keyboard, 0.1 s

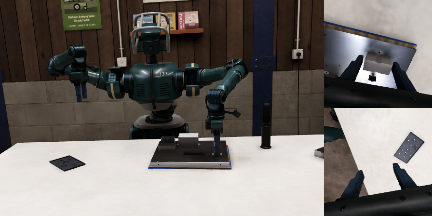R -382 262 1508, 0 100 0, -8 0 -100, 66. L 203 459 1304, 0 100 1, -13 1 -99, 66. Base. Camera 1279, -1 21 98, 100 5 0

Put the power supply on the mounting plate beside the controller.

L> r4
